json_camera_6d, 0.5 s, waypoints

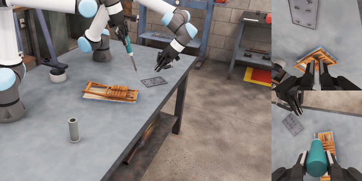R -53 -264 1298, 31 81 50, -27 58 -77, 34. L 132 -132 1449, -59 69 42, 47 71 -52, 8. Camera 772, 3 -86 -51
{"right": {"position": [-0.053, -0.264, 1.298], "rotation": [0.912, -0.104, -0.396, -0.267, 0.583, -0.767], "gripper": 0.034}, "left": {"position": [0.132, -0.132, 1.449], "rotation": [0.659, 0.106, 0.745, 0.473, 0.711, -0.520], "gripper": 0.008}}

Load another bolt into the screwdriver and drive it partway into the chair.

{"right": {"position": [-0.103, -0.228, 1.277], "rotation": [0.985, -0.041, -0.166, -0.121, 0.520, -0.846], "gripper": 0.000}, "left": {"position": [0.128, -0.136, 1.500], "rotation": [0.276, -0.458, 0.845, 0.875, 0.484, -0.024], "gripper": 0.009}}
